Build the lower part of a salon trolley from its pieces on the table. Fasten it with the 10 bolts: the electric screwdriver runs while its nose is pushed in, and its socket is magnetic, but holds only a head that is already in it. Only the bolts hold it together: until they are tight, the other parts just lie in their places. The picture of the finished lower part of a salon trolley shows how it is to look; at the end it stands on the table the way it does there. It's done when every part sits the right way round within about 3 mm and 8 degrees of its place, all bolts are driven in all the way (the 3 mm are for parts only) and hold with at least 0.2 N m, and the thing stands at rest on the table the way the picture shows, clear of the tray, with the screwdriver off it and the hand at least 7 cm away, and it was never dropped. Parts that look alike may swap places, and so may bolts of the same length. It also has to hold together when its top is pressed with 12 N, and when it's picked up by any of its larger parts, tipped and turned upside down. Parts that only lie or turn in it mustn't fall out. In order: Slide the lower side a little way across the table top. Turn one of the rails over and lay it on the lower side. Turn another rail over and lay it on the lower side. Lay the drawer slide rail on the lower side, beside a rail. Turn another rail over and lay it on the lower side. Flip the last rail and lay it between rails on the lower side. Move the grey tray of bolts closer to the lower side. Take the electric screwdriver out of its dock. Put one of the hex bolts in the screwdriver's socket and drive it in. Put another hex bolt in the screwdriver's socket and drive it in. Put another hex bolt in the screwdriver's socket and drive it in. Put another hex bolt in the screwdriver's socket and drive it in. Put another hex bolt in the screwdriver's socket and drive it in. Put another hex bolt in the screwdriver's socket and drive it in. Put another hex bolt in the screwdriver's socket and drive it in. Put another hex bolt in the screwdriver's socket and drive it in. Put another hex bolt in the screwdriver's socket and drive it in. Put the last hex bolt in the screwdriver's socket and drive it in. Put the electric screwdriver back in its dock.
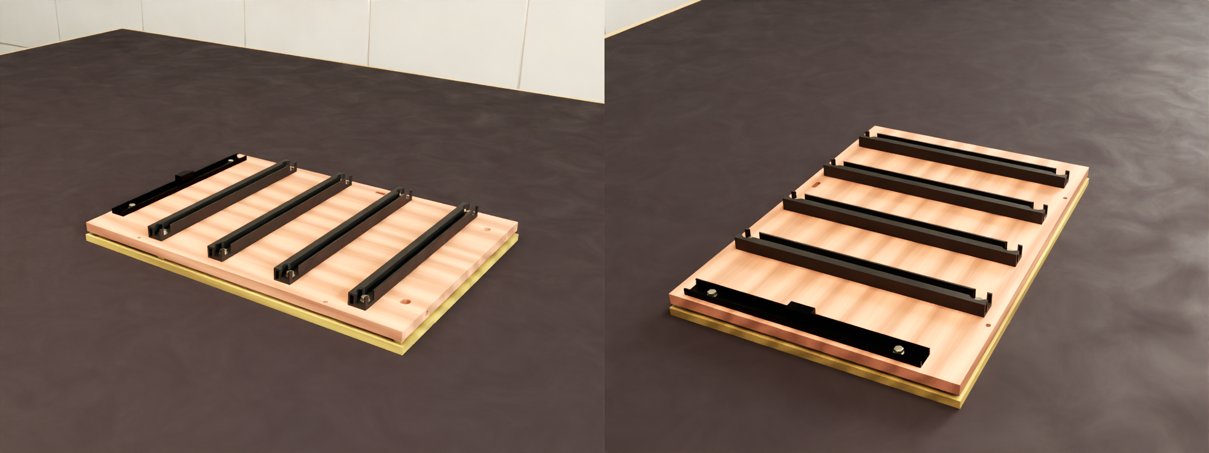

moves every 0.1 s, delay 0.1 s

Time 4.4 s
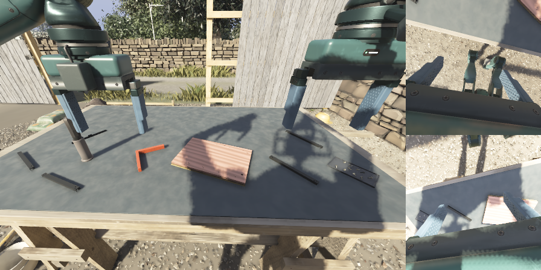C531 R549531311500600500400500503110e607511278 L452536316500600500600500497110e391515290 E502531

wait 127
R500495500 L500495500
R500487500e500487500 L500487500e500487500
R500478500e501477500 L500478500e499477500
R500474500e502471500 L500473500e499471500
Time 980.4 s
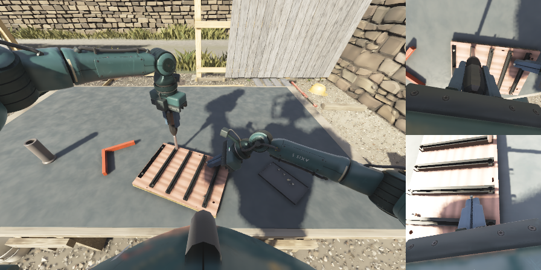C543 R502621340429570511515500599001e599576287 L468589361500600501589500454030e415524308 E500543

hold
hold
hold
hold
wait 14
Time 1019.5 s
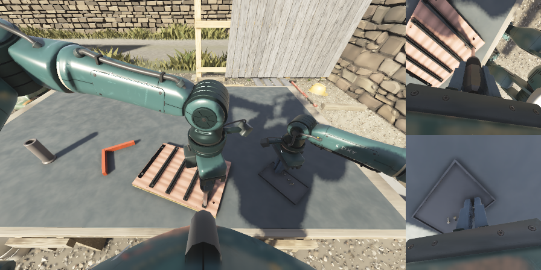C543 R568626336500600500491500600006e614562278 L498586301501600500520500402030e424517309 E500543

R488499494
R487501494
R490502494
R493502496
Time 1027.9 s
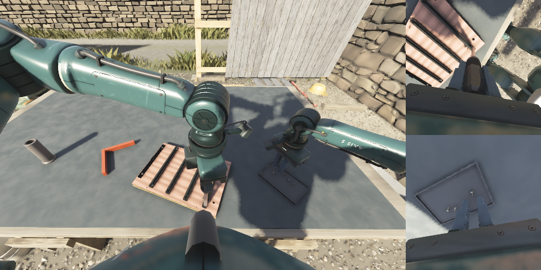C543 R566620334500600500457500590016e615559278 L498586301501600500520500402030e425517309 E500543

hold
hold
hold
hold
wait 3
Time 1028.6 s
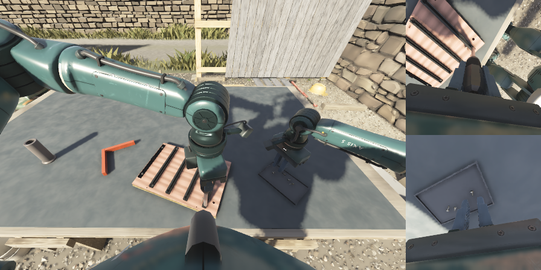C543 R566620334500600500457500590016e615559278 L498586301501600500520500402030e425517309 E500543

hold
hold
hold
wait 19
R500501500500500500493
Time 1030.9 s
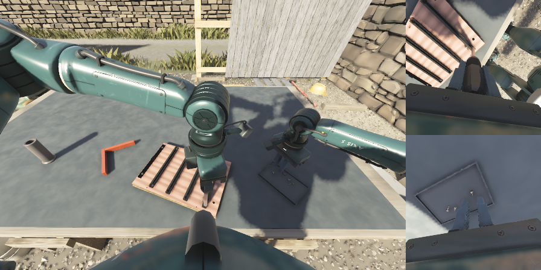C543 R566620334500600500457500590016e615559278 L498586301501600500520500402030e425517309 E500543

R500505500
R501510500500501500500e500500501
R501512500
R500511500
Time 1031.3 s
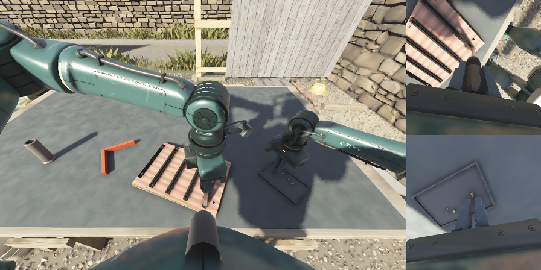C543 R567622334500600500458500591008e615559278 L498586301501600500520500402030e425517309 E500543

R500509500
R500507500
R500505500
R499504499
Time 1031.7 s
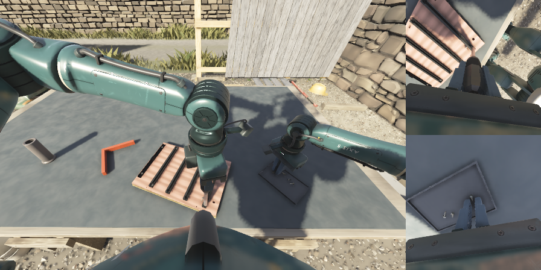C543 R567625335500600500458500591008e615560278 L498586301501600500520500402030e425517309 E500543

hold
hold
R500501500500500500492
hold
hold
